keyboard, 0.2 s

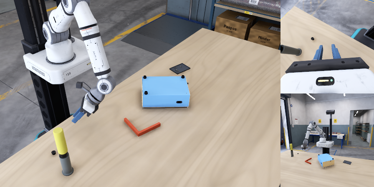R -297 864 967, -67 73 -13, -6 12 99, 29. Base. Camera 978, 0 60 80, 100 0 0

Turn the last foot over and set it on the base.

> a26 f13 s35 i1 q4 j4
